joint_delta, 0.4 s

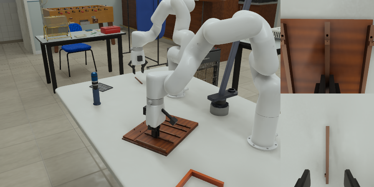R joints -5 -11 -75 147 -17 38 33, 134 -692 82, 0 2 -100, -99 15 0, 56. L joints 36 18 -2 127 -1 35 150, 456 66 48, 0 2 -100, 90 43 1, 6. Camera 1018 978 688, -44 -81 -39, -88 48 -3

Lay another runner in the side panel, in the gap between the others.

R730554264506564439447500 L500500500500501500499494
